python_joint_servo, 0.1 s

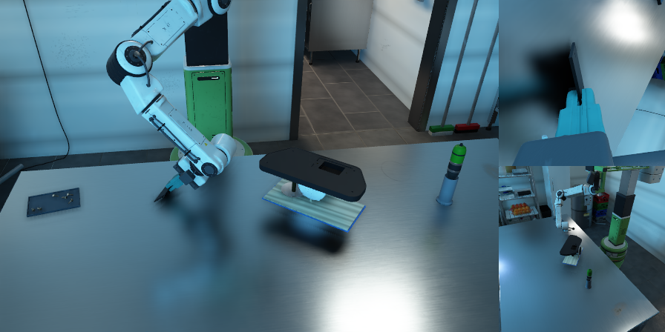R joints 43 78 -138 96 -112 93 -88, 599 -154 38, -29 -67 -68, -28 -62 73, 2. Torso joints 492. Base. Camera 1739 -76 844, -83 12 -55, 14 99 0
arm.servo_j([0.750, 1.368, -2.410, 1.682, -1.950, 1.615, -1.538])
arm.gripper.move(0.002)
torso.move(0.492)
base.move(0.000, 0.000, 0.000)

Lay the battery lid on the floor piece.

arm.servo_j([0.749, 1.368, -2.409, 1.682, -1.948, 1.615, -1.538])
arm.gripper.move(0.003)
